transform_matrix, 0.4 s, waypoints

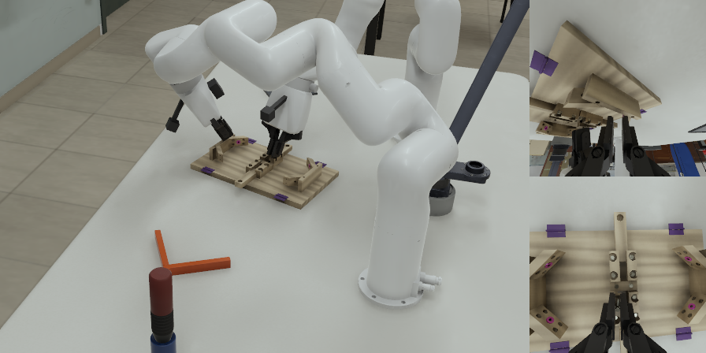R 378 -45 65, 20 31 -93, 93 -36 8, 6. L 518 -64 81, -49 -25 -84, 45 -89 0, 11. Camera 65 1464 896, 19 -84 -51, -97 -24 4
right matrix: 0.312 0.928 0.205 0.378 0.880 -0.363 0.307 -0.045 0.359 0.084 -0.930 0.065; gripper: 0.006
left matrix: 0.750 0.449 -0.486 0.518 0.375 -0.894 -0.246 -0.064 -0.545 0.003 -0.839 0.081; gripper: 0.011

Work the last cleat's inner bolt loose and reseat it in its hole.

right matrix: 0.302 0.926 0.227 0.379 0.861 -0.367 0.352 -0.046 0.409 0.089 -0.908 0.066; gripper: 0.000
